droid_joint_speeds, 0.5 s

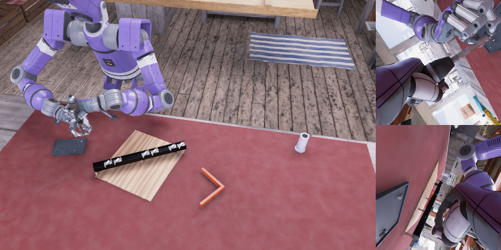R joints 67 43 -64 112 100 -18 -133, 484 44 80, 78 56 -26, -58 81 0, 0, tips 18 39 106, 20 52 108, 6 45 64, -10 42 57. L joints 57 30 -21 119 81 -53 -117, 537 18 218, 85 -49 -16, 51 86 8, 0, tips 36 -65 102, 20 -36 70, 6 -35 70, -9 -31 65. Torso joints 358. Base. Camera 1317 710 1082, -70 -15 -70, -21 98 -1

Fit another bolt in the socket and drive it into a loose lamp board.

[0.00, 0.00, 0.00, 0.00, -0.01, 0.00, 0.01, 1.00, 0.000, 0.000, 0.000, 0.000, 0.000, 0.000, 0.000, 0.000, 0.000, 0.000, 0.000, 0.000, 0.00, -0.01, -0.02, -0.01, -0.01, 0.01, -0.02, 1.00, 0.000, 0.000, 0.000, 0.000, 0.000, 0.000, 0.000, 0.000, 0.000, 0.000, 0.000, 0.000, 0.000, 0.000, 0.000, 0.000]
